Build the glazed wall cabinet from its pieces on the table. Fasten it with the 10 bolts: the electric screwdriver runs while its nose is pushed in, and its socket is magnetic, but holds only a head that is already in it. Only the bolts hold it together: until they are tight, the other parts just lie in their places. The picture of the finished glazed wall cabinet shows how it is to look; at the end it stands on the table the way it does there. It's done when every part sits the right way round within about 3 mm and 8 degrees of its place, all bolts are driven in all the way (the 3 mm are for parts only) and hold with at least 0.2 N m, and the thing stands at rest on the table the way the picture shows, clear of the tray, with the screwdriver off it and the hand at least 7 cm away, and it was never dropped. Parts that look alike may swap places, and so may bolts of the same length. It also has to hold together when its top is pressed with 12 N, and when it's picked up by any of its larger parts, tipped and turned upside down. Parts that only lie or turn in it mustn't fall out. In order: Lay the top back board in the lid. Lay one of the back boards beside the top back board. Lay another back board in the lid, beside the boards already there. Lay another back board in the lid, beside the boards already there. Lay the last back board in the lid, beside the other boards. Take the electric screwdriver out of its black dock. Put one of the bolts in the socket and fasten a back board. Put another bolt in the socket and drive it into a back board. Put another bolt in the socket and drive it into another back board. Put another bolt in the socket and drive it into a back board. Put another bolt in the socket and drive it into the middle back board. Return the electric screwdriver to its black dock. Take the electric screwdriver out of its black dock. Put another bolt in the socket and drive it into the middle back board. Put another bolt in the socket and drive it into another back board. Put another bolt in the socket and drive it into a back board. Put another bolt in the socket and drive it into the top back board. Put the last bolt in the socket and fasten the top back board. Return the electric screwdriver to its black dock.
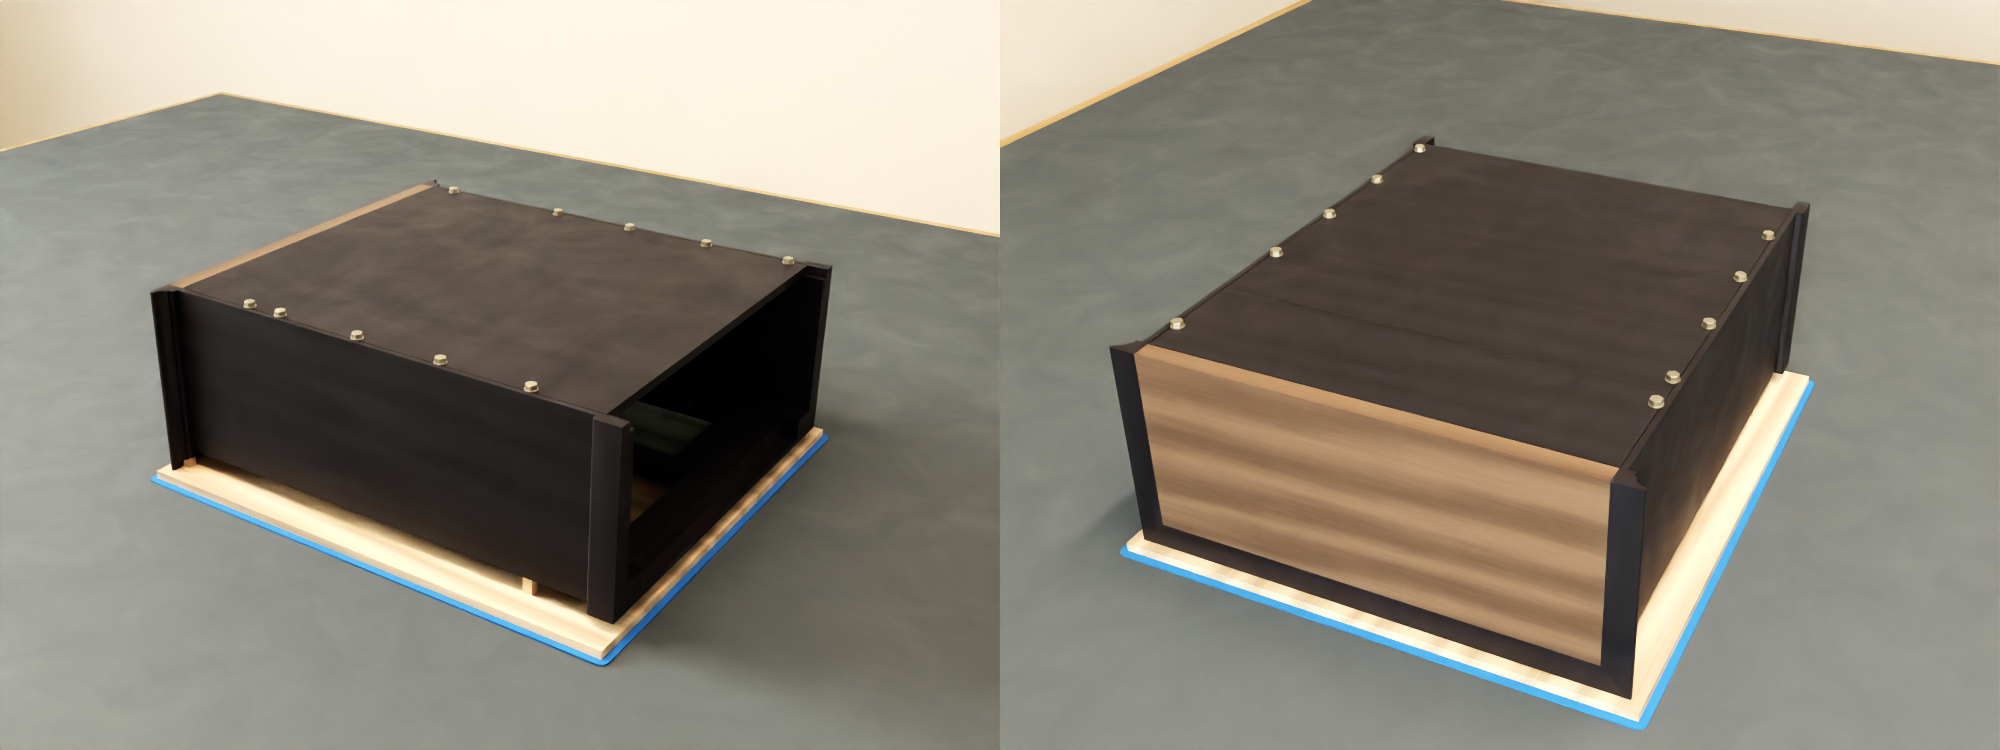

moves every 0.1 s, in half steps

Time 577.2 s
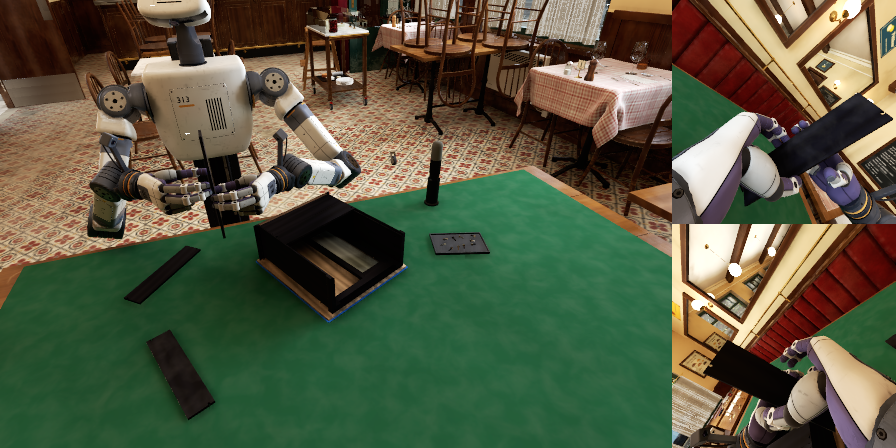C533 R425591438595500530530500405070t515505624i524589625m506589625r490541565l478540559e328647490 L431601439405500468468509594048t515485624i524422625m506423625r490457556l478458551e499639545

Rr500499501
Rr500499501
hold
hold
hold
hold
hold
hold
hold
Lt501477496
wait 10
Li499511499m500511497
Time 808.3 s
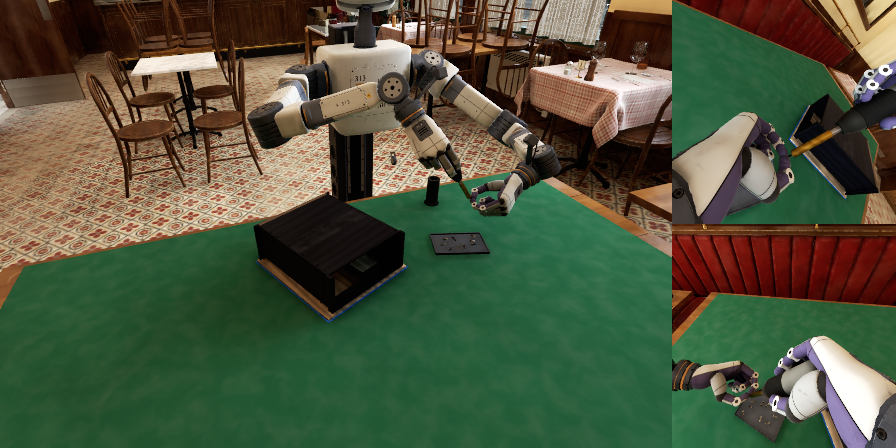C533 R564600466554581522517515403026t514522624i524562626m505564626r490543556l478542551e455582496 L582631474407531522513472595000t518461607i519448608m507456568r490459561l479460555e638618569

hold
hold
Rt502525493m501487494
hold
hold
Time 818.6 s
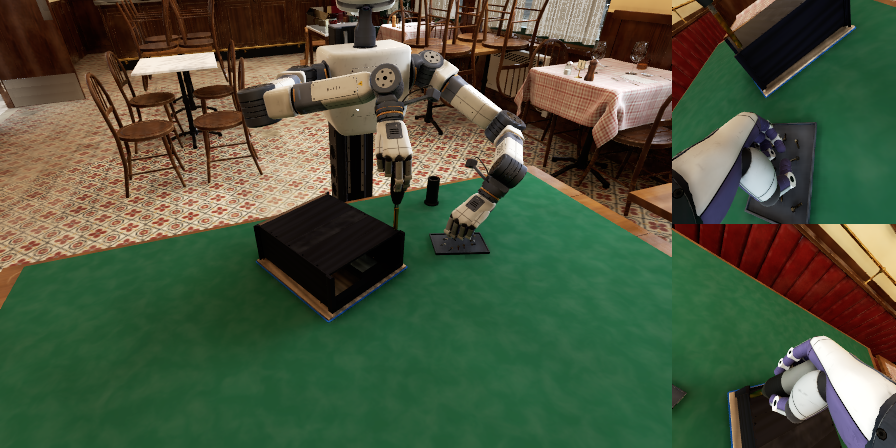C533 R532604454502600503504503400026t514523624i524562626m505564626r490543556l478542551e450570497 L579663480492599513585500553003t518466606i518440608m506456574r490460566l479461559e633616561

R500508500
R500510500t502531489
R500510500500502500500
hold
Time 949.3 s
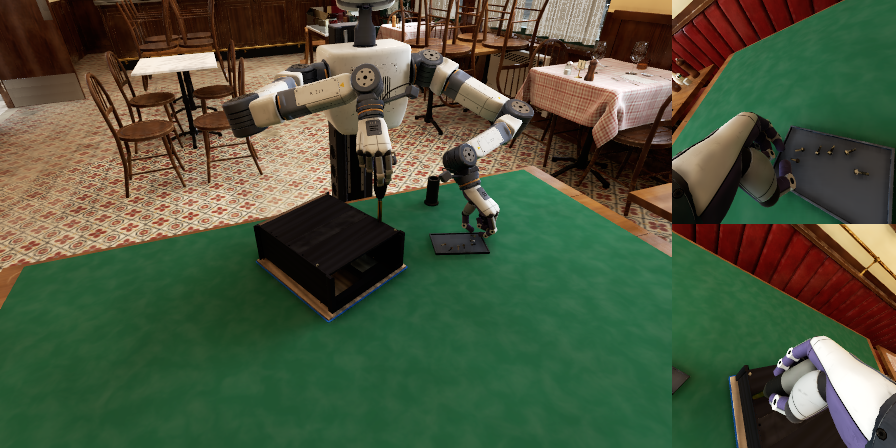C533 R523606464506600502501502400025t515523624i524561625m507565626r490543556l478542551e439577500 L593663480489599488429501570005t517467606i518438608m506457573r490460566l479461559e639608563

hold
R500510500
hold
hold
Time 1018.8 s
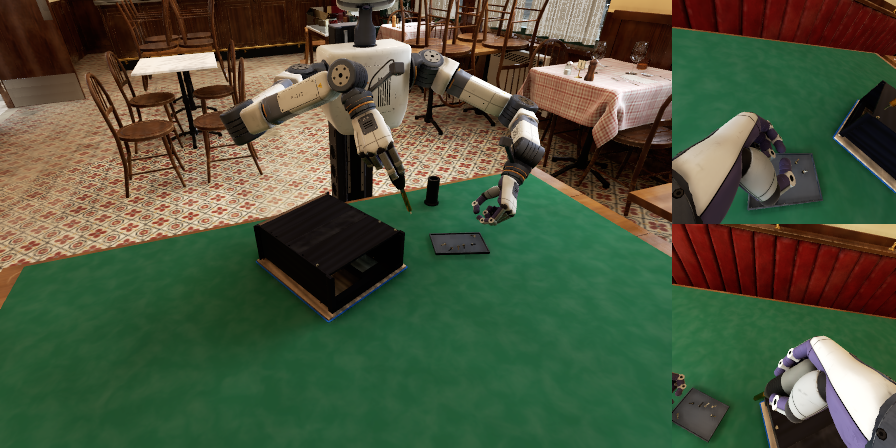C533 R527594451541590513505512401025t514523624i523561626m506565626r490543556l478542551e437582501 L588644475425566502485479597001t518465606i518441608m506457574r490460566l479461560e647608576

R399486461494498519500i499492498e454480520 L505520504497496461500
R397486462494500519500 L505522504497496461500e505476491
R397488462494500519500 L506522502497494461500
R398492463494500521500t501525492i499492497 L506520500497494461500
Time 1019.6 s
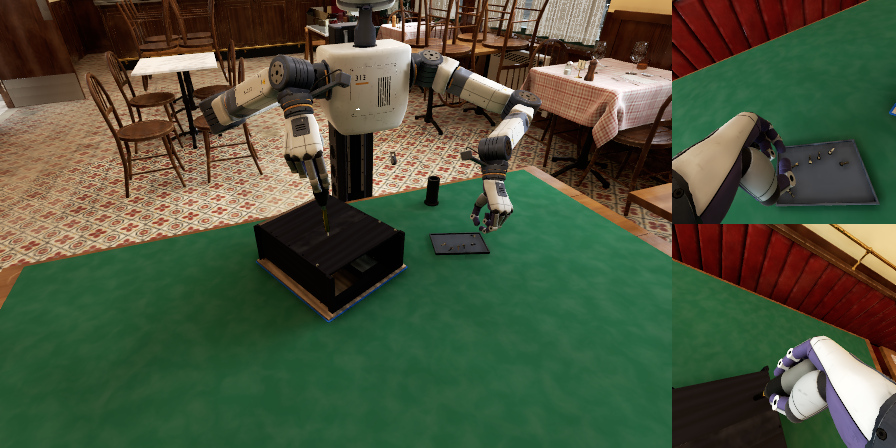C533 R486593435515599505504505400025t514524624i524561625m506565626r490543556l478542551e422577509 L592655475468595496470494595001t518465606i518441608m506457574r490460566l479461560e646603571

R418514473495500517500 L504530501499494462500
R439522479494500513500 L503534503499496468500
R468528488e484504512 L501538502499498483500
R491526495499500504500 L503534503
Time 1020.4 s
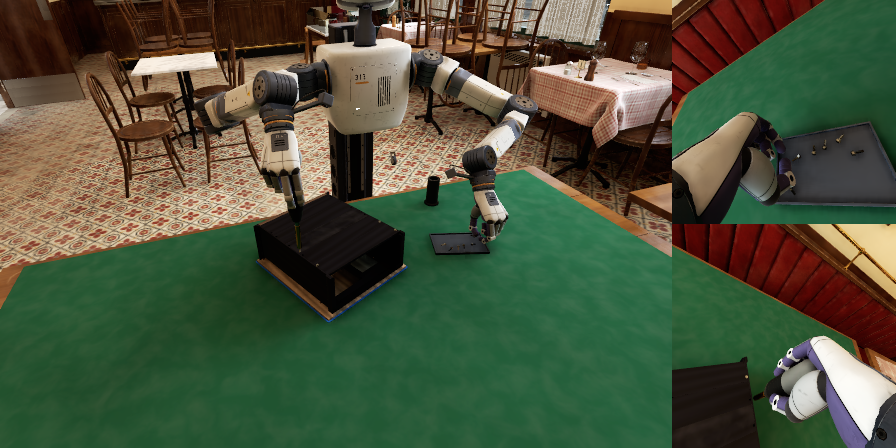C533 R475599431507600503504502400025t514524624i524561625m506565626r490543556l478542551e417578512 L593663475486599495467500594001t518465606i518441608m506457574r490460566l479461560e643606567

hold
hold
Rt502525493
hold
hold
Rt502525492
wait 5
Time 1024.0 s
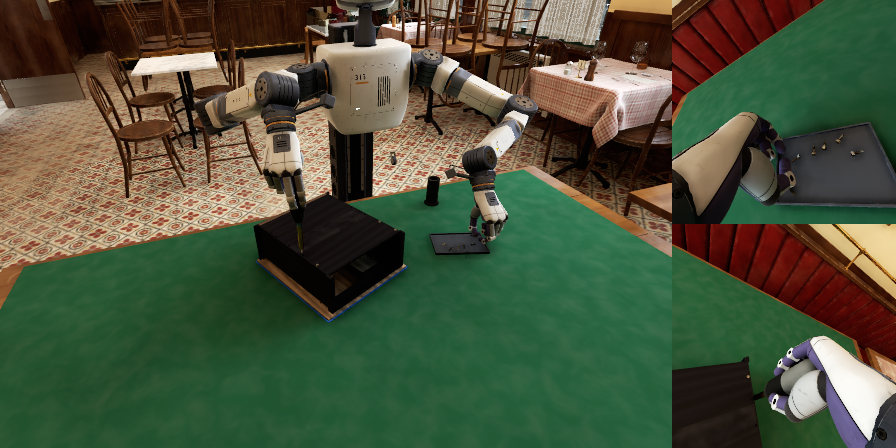C533 R476600431507600503504502400025t515524624i524561626m506565626r490543556l478542551e417579512 L593663475486599495467500594001t518465606i518441608m506457574r490460566l479461560e643606567

R501506502
R499504502
R500504500
R502504501
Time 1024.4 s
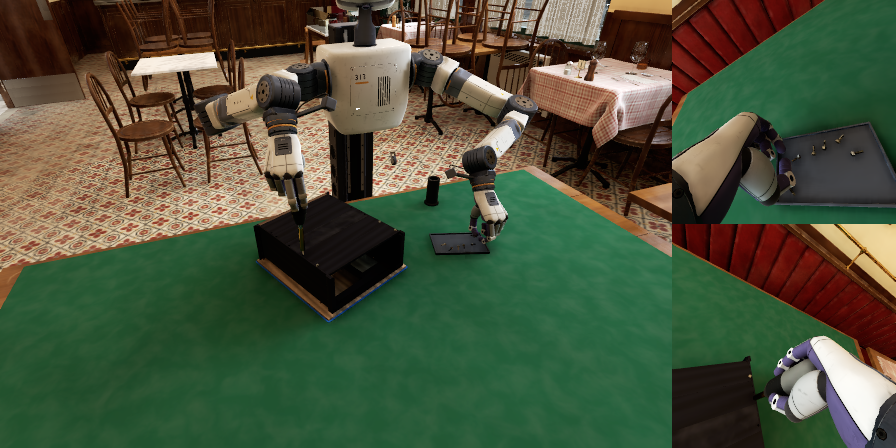C533 R476602432507600503504502400025t515524624i524561625m506565626r490543556l478542551e417579512 L593663475486599495467500594001t518465606i518441608m506457574r490460566l479461560e643606567

hold
R500502500
R500504500
R500498500
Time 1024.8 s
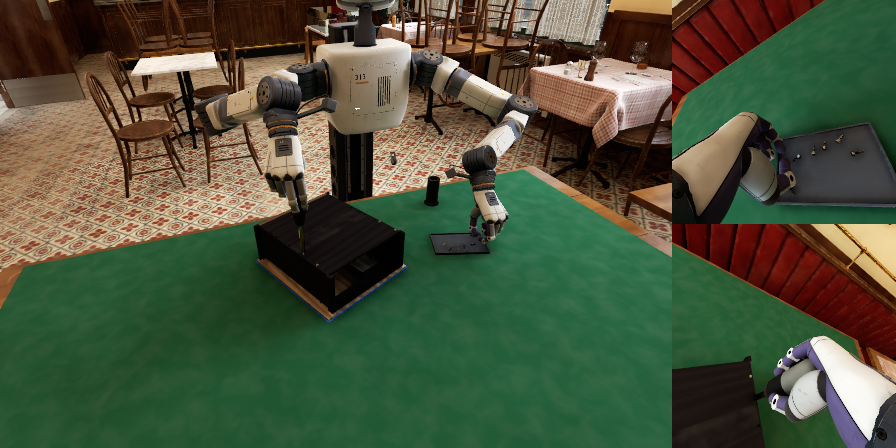C533 R476602432507600502504502400025t515524624i524561625m506565626r490543556l478542551e417580512 L593663476486599495467500594001t518465606i518441608m506457574r490460566l479461560e643606567

Rt500525492
R500498500
hold
hold
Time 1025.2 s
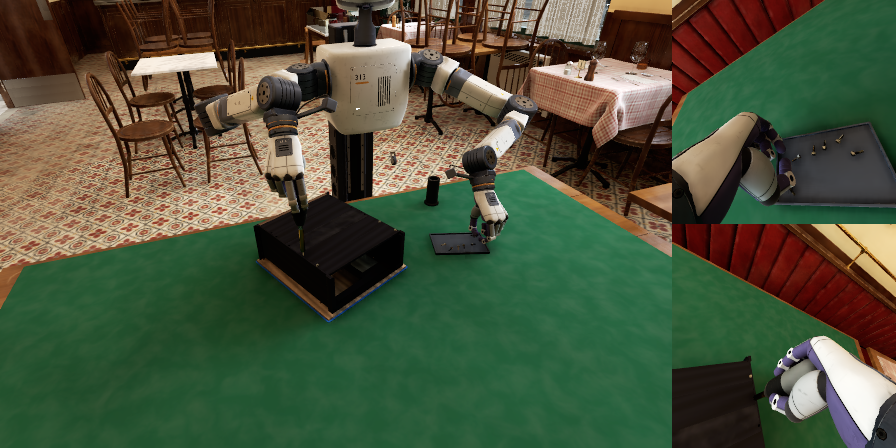C533 R476602432507600503504502400025t515524624i524561625m506565626r490543556l478542551e417580512 L593663475486599495467500594001t518465606i518441608m506457574r490460566l479461560e643606567

hold
hold
hold
hold
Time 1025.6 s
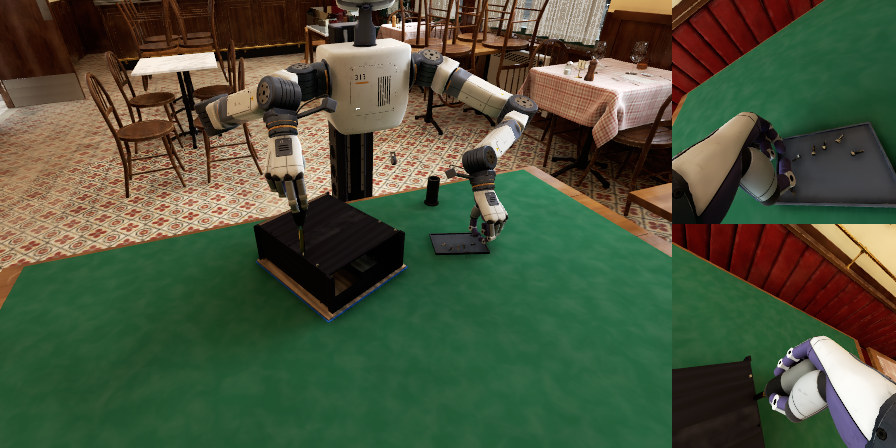C533 R476602432507600503504502400025t515524624i524561625m506565626r490543556l478542551e417580512 L593663475486599495467500594001t518465606i518441608m506457574r490460566l479461560e643606567

hold
R500494500
R498488499
R496484499
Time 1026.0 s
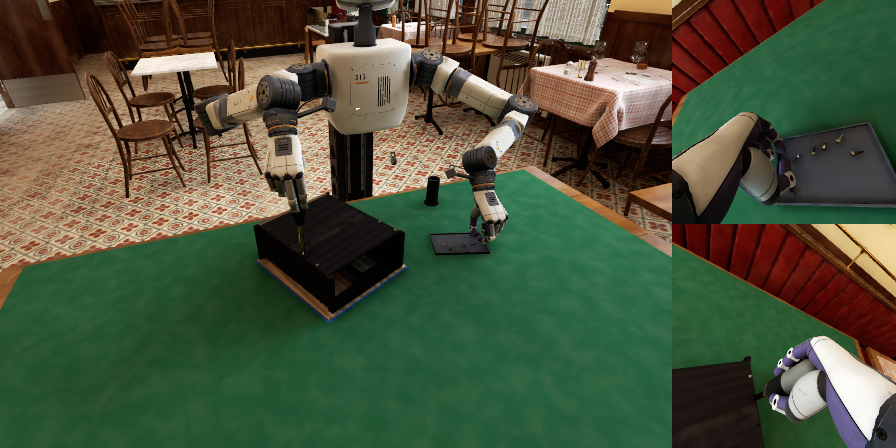C533 R476601431507600503504502400025t515524624i524561625m506565626r490543556l478542551e417579512 L593663475486599495467500594001t518465606i518441608m506457574r490460566l479461560e643606567

R492482498
R492486498
hold
hold
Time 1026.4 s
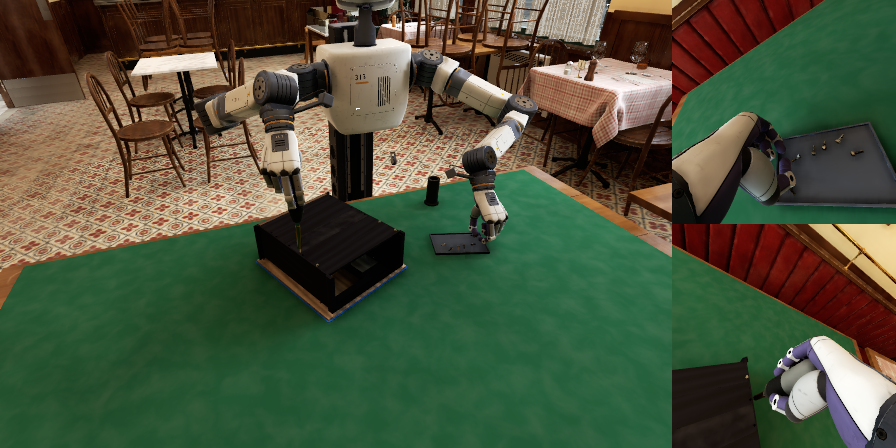C533 R475599431507600503504502400025t515524624i524561625m506565626r490543556l478542551e417579512 L593663475486599495467500594001t518465606i518441608m506457574r490460566l479461560e643606567

hold
hold
hold
hold
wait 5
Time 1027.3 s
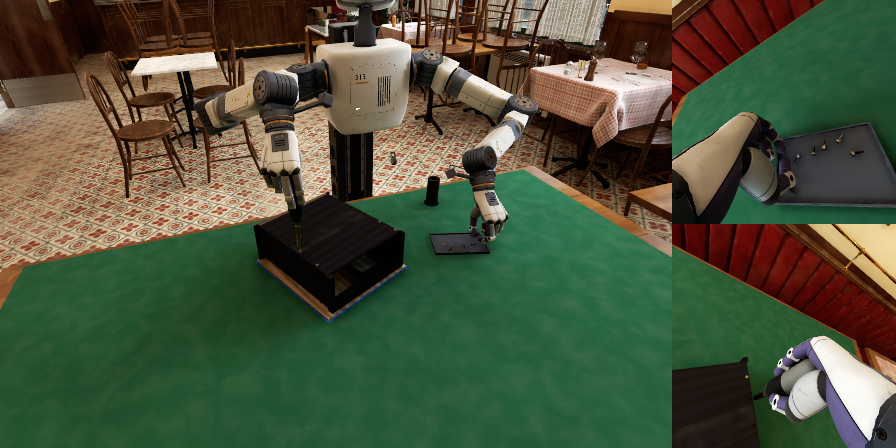C533 R475599431507600503504502400025t515524624i524561625m506565626r490543556l478542551e417579512 L593663475486599495467500594001t518465606i518441608m506457574r490460566l479461560e643606567

hold
hold
hold
hold
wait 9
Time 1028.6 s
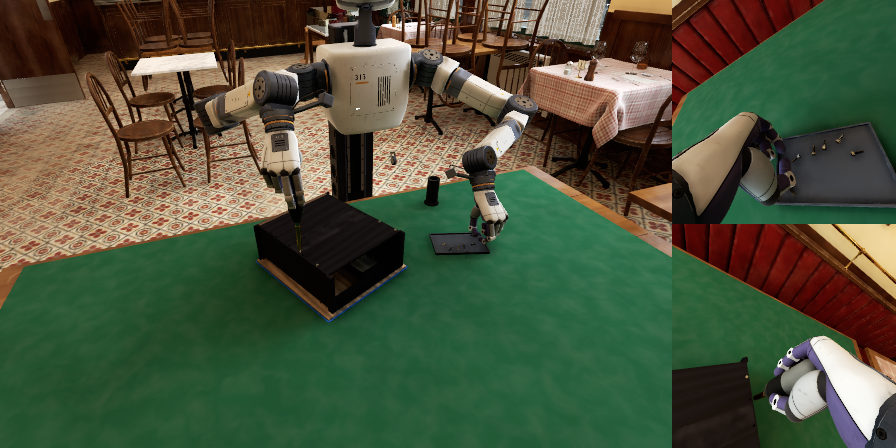C533 R475599431507600503504502400025t515524624i524561625m506565626r490543556l478542551e417579512 L593663475486599495467500594001t518465606i518441608m506457574r490460566l479461560e643606567

hold
hold
hold
hold
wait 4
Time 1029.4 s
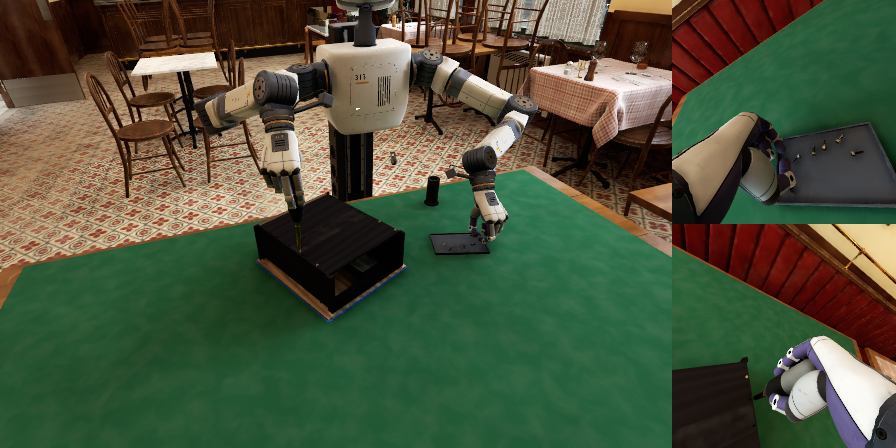C533 R475599431507600503504502400025t515524624i524561625m506565626r490543556l478542551e417579512 L593663475486599495467500594001t518465606i518441608m506457574r490460566l479461560e643606567

hold
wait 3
R501498502
R503502503
R507504504
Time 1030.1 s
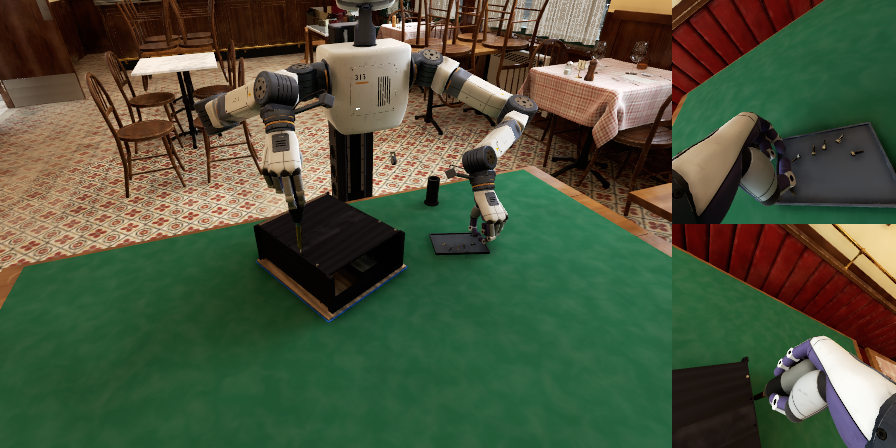C533 R475600431507600503504502400025t515524624i524561625m506565626r490543556l478542551e417579512 L593663475486599495467500594001t518465606i518441608m506457574r490460566l479461560e643606567

R507506504
R505506504
R501508502
R500506500
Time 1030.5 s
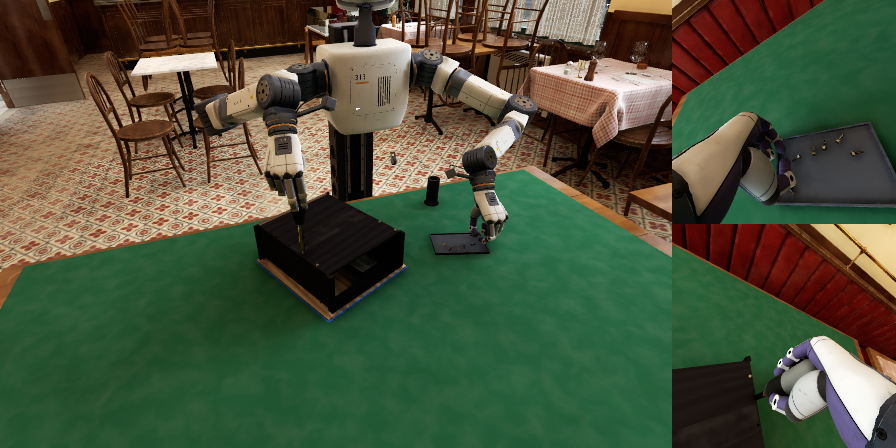C533 R476602432507600503504502400025t515524624i524561625m506565626r490543556l478542551e417579512 L593663475486599495467500594001t518465606i518441608m506457574r490460566l479461560e643606567

R498504499
hold
R500500500
R500502500
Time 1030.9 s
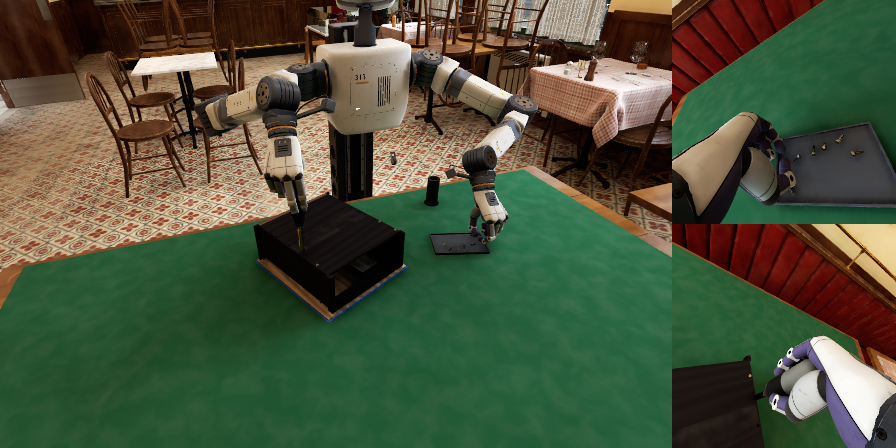C533 R476602431507600503504502400025t515524624i524561625m506565626r490543556l478542551e417580512 L593663475486599495467500594001t518465606i518441608m506457574r490460566l479461560e643606567

R500506500
R500506500
R500506500
R500506500
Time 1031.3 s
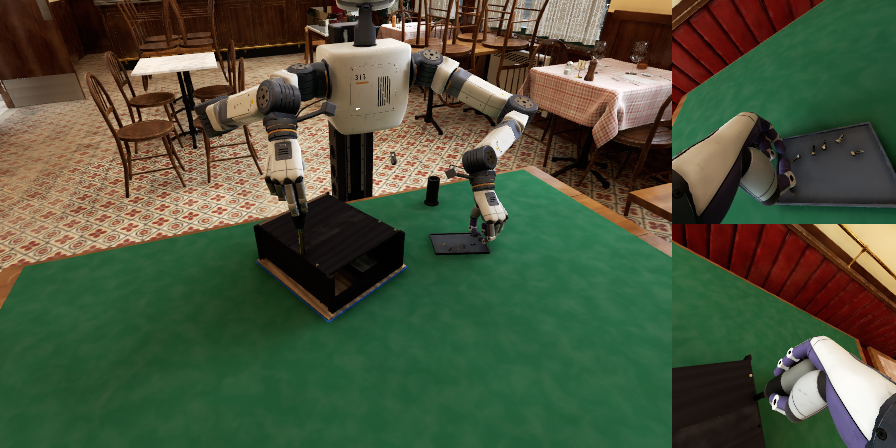C533 R476604431507600503504502400025t515524624i524561625m506565626r490543556l478542551e417580513 L593663475486599495467500594001t518465606i518441608m506457574r490460566l479461560e643606567

R500498500
hold
hold
hold
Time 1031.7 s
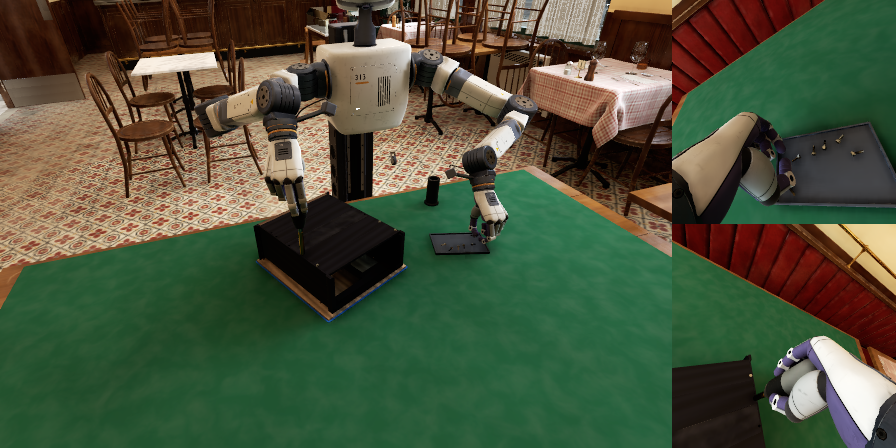C533 R476604431507600503504503400025t515524624i524561625m506565626r490543556l478542551e417580513 L593663475486599495467500594001t518465606i518441608m506457574r490460566l479461560e643606567

hold
hold
hold
hold
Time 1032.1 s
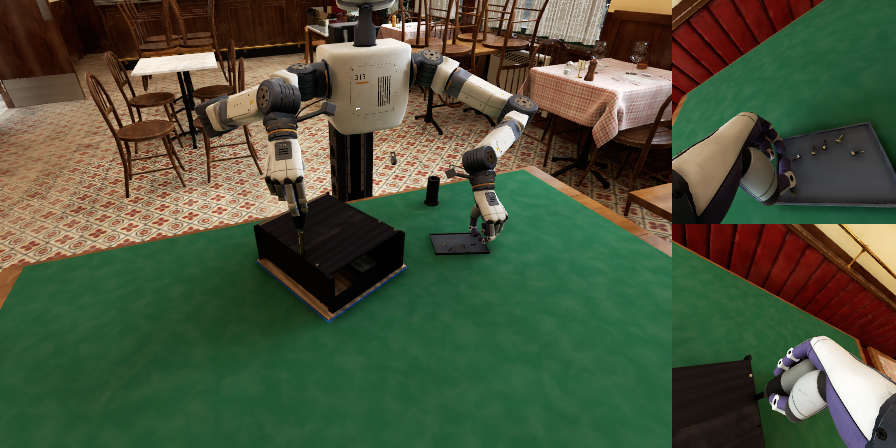C533 R476604431507600503504503400025t515524624i524561625m506565626r490543556l478542551e417580513 L593663475486599495467500594001t518465606i518441608m506457574r490460566l479461560e643606567

hold
hold
R500500500t501530490i498490497m499481492
R500504500t501531489i498489497m499481491
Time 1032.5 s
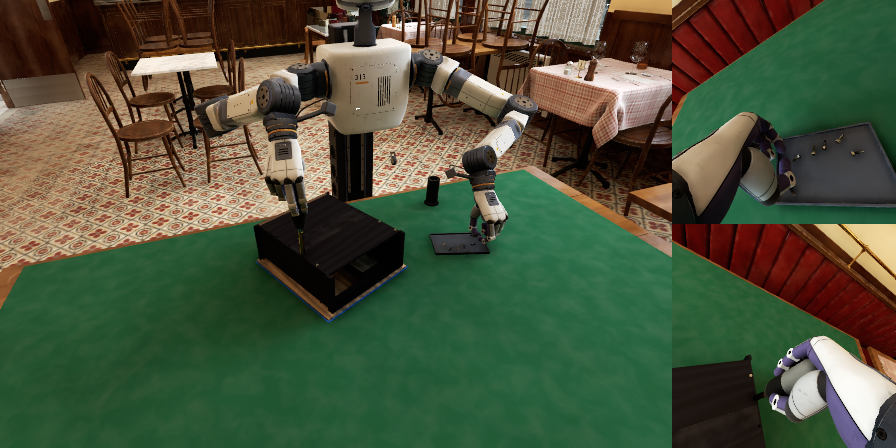C533 R476604431507600503504502400025t515524624i524561625m506565626r490543556l478542551e417580513 L593663475486599495467500594001t518465606i518441608m506457574r490460566l479461560e643606567

R500508500
hold
R500510500500502500500i498490496
hold
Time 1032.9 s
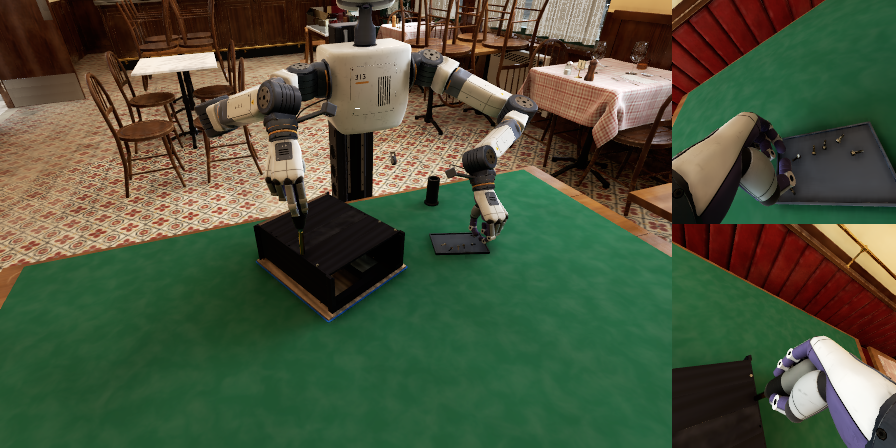C533 R476604431508600502503502400024t514524624i524560626m506565626r490543556l478542551e417581513 L593663476486599495467500594001t518465606i518441608m506457574r490460566l479461560e643606567

R500510500
R498510499
hold
R498512499
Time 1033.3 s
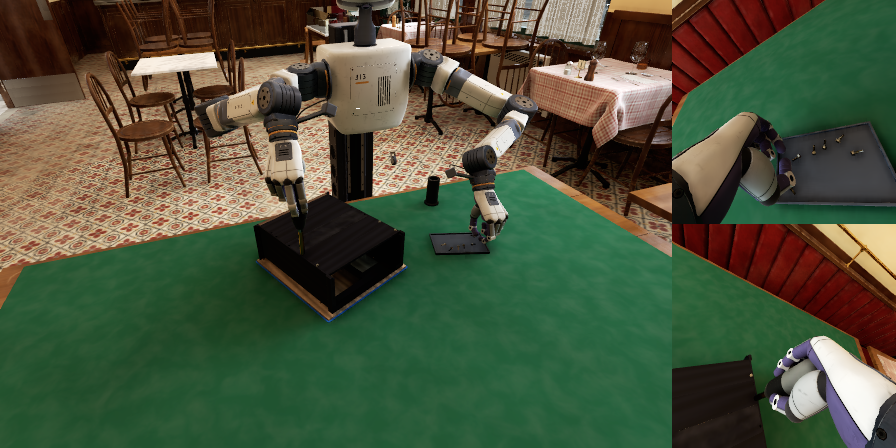C533 R476604431508600502503502400024t514524624i524560625m506565625r490543556l478542551e417581513 L593663476486599495467500594001t518465606i518441608m506457574r490460566l479461560e643606567

hold
Rt502531488
R501510498
R501512498500502500500
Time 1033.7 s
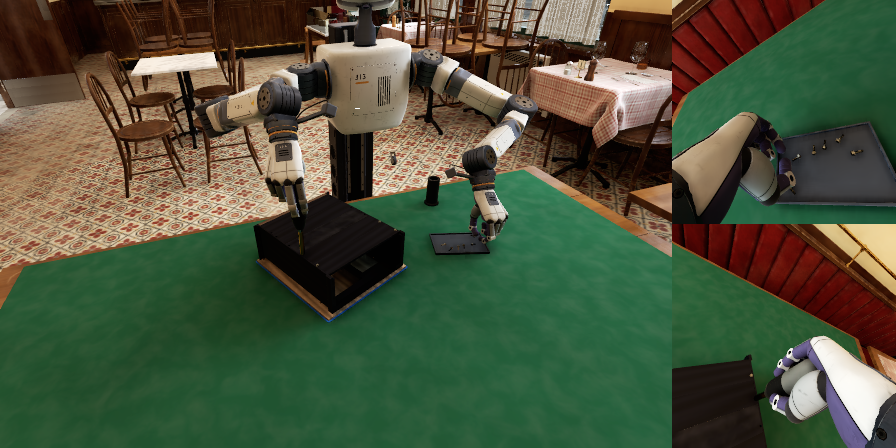C533 R476605431508600502503502400024t514524624i524560625m506565625r490543556l478542551e417581513 L593663476486599495467500594001t518465606i518441608m506457574r490460566l479461560e643606567

hold
hold
hold
R500512500
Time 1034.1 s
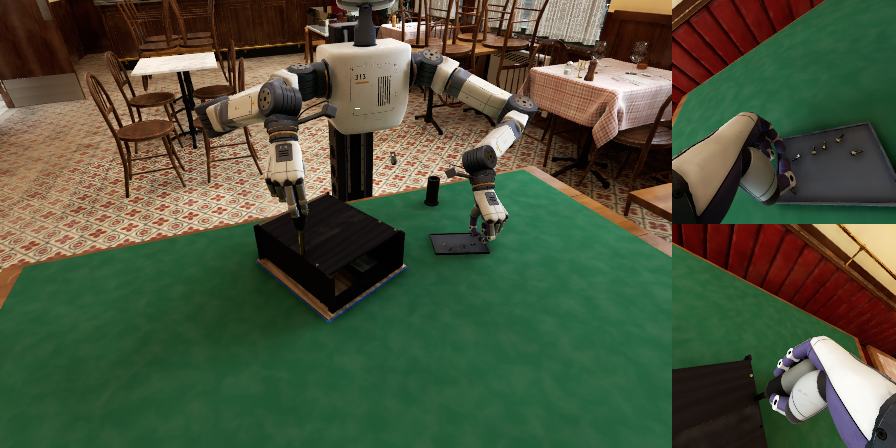C533 R476605431508600502502502400024t514523623i524560625m506565625r490543556l478542551e417581513 L593663476486599495467500594001t518465606i518441608m506457574r490460566l479461560e643606567

hold
hold
R498512499502502501500
hold
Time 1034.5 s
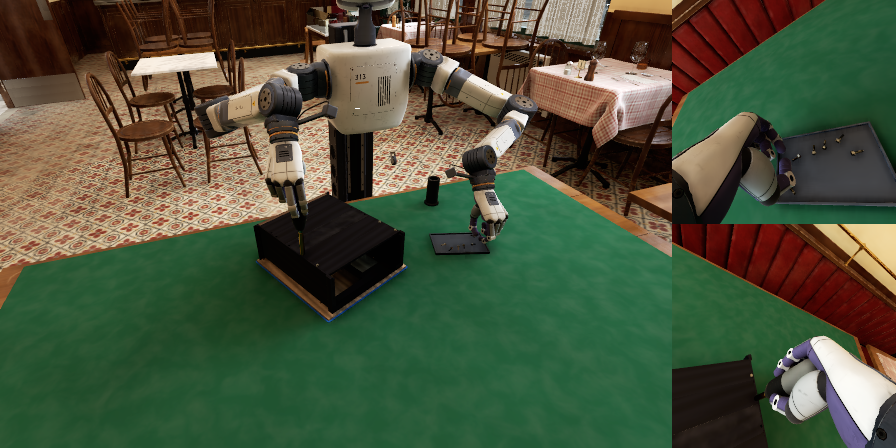C533 R476605431508600502502502400024t514524623i524560625m506565625r490543556l478542551e417581513 L593663476486599495467500594001t518465606i518441608m506457574r490460566l479461560e643606567

hold
R498512499
hold
hold
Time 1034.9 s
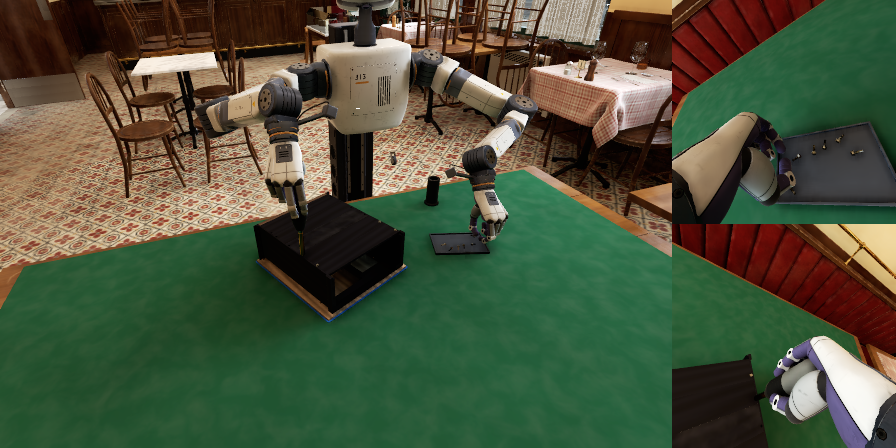C533 R476605431508600502502502400024t514524623i524560625m506565625r490543556l478542551e417581513 L593663476486599495467500594001t518465606i518441608m506457574r490460566l479461560e643606567

R499512498
hold
hold
R500512500500502500500
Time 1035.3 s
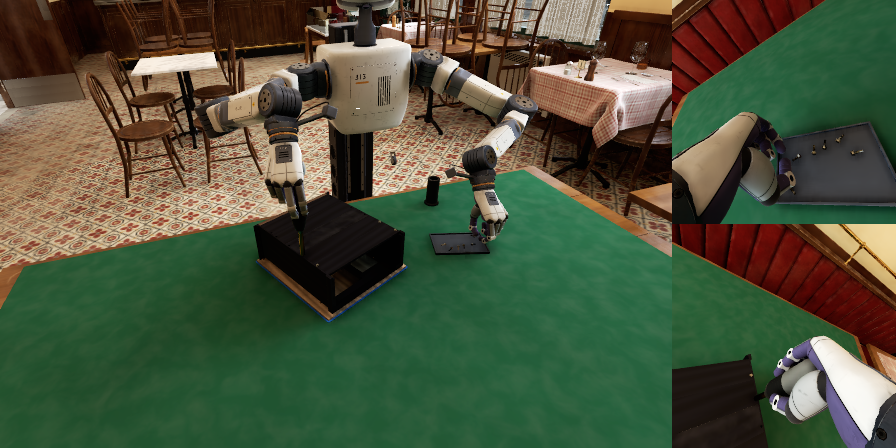C533 R476606431508600502501502400024t514523623i524560625m506565625r490543556l478542551e417581513 L593663476486599495467500594001t518465606i518441608m506457574r490460566l479461560e643606567

hold
R500512500
hold
hold
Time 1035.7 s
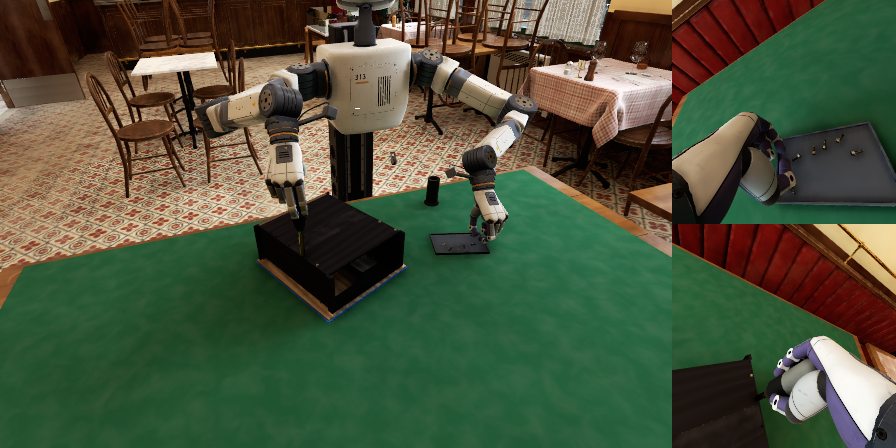C533 R476606431508600502501502400024t514523623i524560625m506565625r490543556l478542551e417581513 L593663476486599495467500594001t518465606i518441608m506457574r490460566l479461560e643606567

hold
R498512499
hold
R500512500502502501500
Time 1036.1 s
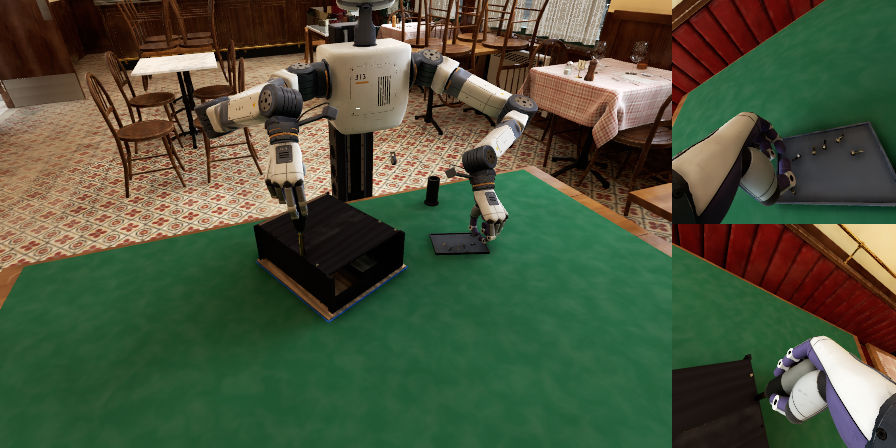C533 R476606431508600502501502400024t514524623i524560625m506565625r490543556l478542551e416581513 L593663476486599495467500594001t518465606i518441608m506457574r490460566l479461560e643606567

hold
R501512498
R499512498
R497500497t509533489i498494498
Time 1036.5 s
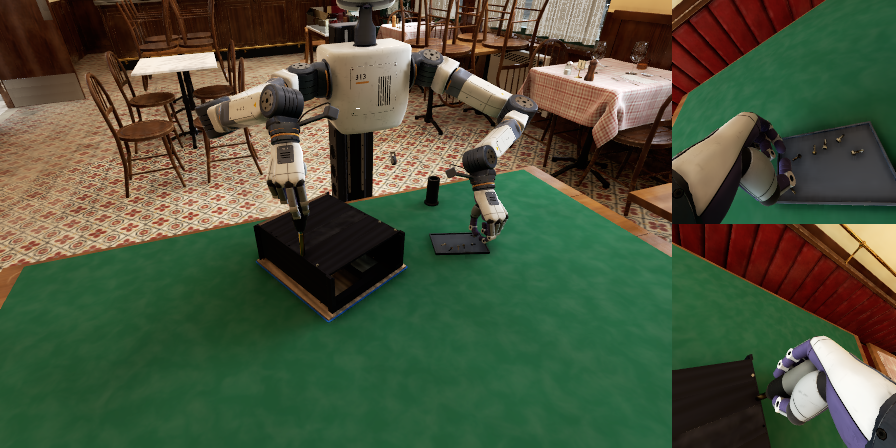C533 R477606432508600502501502400024t511523623i524559625m506565625r490543556l478542551e417582513 L593663476485599495467500594001t518465606i518441608m506457574r490460566l479461560e643606567

Rt508533489
R500502500500500500500t506532489i498492497
Ri498491497
Ri498490497
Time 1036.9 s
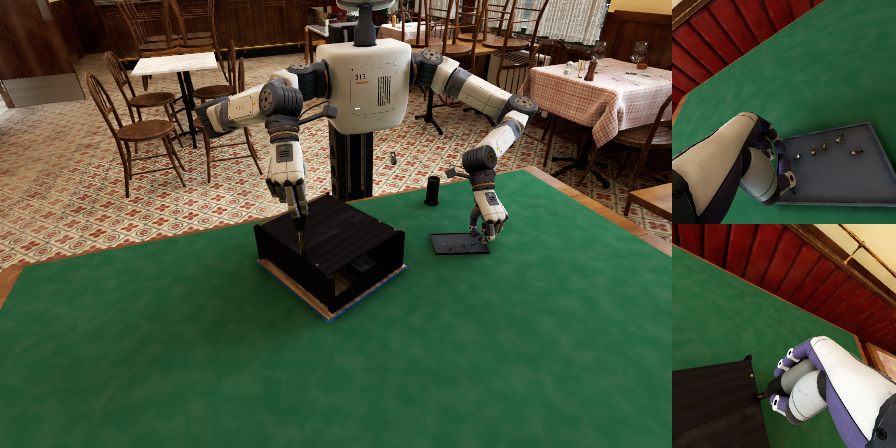C533 R477605432508600502501502400025t514523623i523560625m506565625r490543556l478542551e417581513 L593663476486599495467500594001t518465606i518441608m506457574r490460566l479461560e643606567

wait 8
Ri498490496
hold
Rt504529491i498492497m500484493
Rt503522494i499494498m500487495
Rt502517496i500496499m500489496
R501506498503500505500t502513498i500497499m500491497
R501504498506500508500t502511498i500498499m500492497
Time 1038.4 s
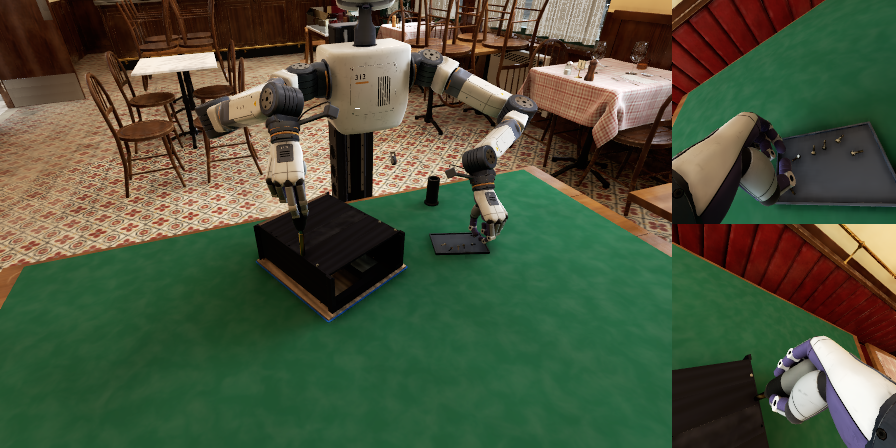C533 R477605431506600503501503400026t515522624i524561625m506565625r490543556l478542551e417581512 L593663476486599495467500594001t518465606i518441608m506457574r490460566l479461560e643606567

R502504499507500511500t501509499m500493498
R500506500505502510500t501508499i499498499m500494498
R500506500504502507500t500506499r500500501
R498506501t500504500i499498500m500495499l500500501
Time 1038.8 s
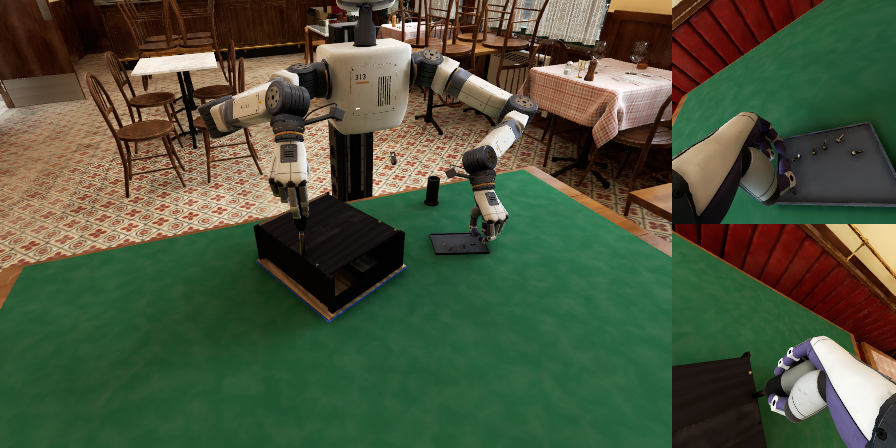C533 R477605431501600505500505400027t516522624i524562625m507566626r490543556l478542551e420580510 L593663476486599495467500594001t518465606i518441608m506457574r490460566l479461560e643606567

Rt500501500i500499500m500498500r499500500l500500501
R498506501t500499500i500501500m500501500r500500499l500500499
Rt500497500i500503500m500503500l500500499
Rt499495500i500505500m500505500
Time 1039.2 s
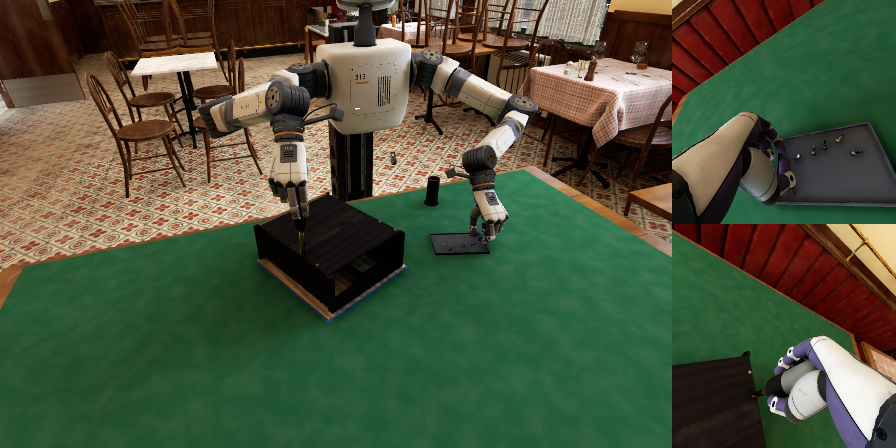C533 R477606431501600505500505400032t516520624i524564626m507568626r490543556l478541551e420580510 L593663476486599495467500594001t518465606i518441608m506457574r490460566l479461560e643606567

Rt499495500i500510500m499507500r500499502l501499504
Rt499496500m499504499r500498507l501499503
Ri500505500r500499505l501498506
Rr500499503l500499503
